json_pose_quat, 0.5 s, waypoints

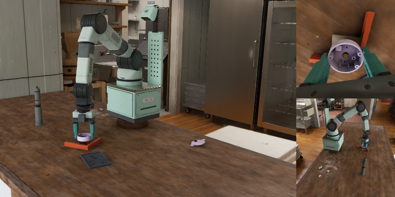R 403 117 54, 1 2 -100, -69 73 1, 68. Camera 1214 1442 597, -66 -71 -23, -74 68 1
{"arm": {"position": [0.403, 0.117, 0.054], "rotation": [0.008, -0.369, 0.929, 0.007], "gripper": 0.068}}

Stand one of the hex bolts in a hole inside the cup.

{"arm": {"rotation": [0.007, -0.369, 0.929, 0.007], "gripper": 0.084}}
